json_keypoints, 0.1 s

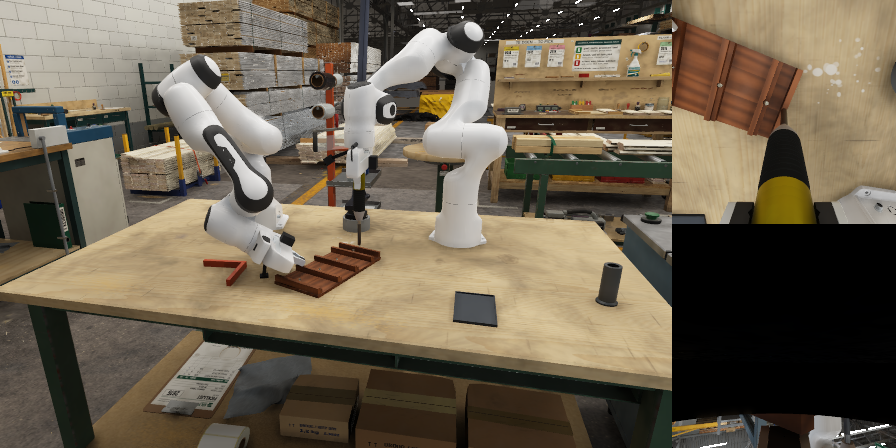R 426 -69 40, -34 79 -51, -92 -40 -1, 0. L 250 65 231, -1 0 -100, -100 0 1, 36. Camera 1548 340 538, -92 -25 -31, -25 97 -2
{"right": {"points": [466.2, -164.0, 100.9, 434.9, -65.1, 39.9, 416.5, -73.1, 39.6]}, "left": {"points": [251.3, 64.9, 351.5, 222.7, 65.0, 231.7, 278.2, 65.1, 231.3]}}

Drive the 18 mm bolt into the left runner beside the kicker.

{"right": {"points": [466.5, -164.2, 95.0, 434.3, -65.1, 34.7, 416.0, -73.1, 34.7]}, "left": {"points": [250.6, 65.7, 348.5, 226.4, 66.0, 228.6, 274.0, 66.0, 228.4]}}
